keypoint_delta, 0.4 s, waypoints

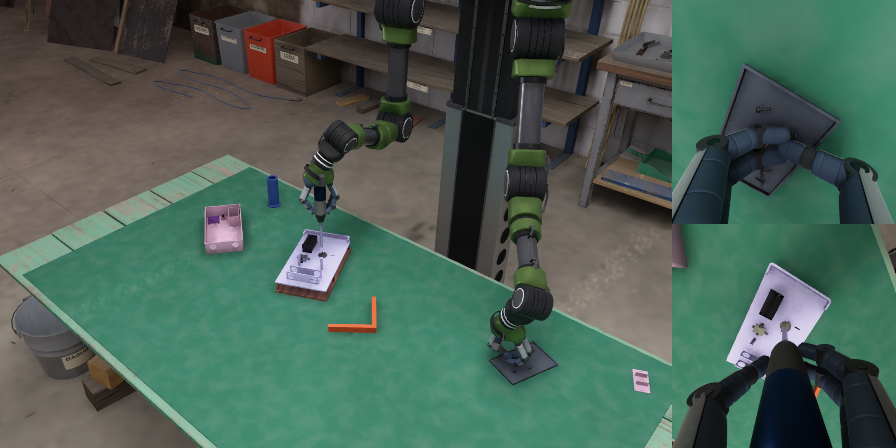R -61 1020 1634, 1 100 0, 95 -1 30, 26, tips 0 -21 144, 12 23 146, -12 21 146. L 439 1225 1210, 20 98 -2, -76 17 63, 0, tips 0 3 128, 12 -3 130, -12 -3 130. Base. Camera 1231, -1 55 84, 100 1 0

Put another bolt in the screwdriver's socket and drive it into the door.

R500499500514500505486500496t500519493i500483495m500486495 L501498500t500496498i500503498m500504498 B500500500
